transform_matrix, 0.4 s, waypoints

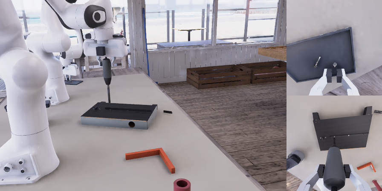R 340 -13 263, 1 3 -100, 85 -53 0, 38. L 111 770 22, 0 0 -100, -72 69 0, 9. Camera 260 -1189 486, 19 93 -31, 98 -21 -4
right matrix: 0.531 0.848 0.012 0.340 0.847 -0.531 0.027 -0.013 0.029 -0.004 -1.000 0.263; gripper: 0.038
left matrix: -0.693 -0.721 -0.005 0.111 -0.721 0.693 -0.002 0.770 0.004 0.002 -1.000 0.022; gripper: 0.009

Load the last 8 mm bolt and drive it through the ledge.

right matrix: 0.531 0.847 0.012 0.340 0.847 -0.531 0.027 -0.013 0.029 -0.004 -1.000 0.264; gripper: 0.000
left matrix: -0.692 -0.722 -0.005 0.111 -0.722 0.692 -0.001 0.770 0.004 0.003 -1.000 0.017; gripper: 0.010
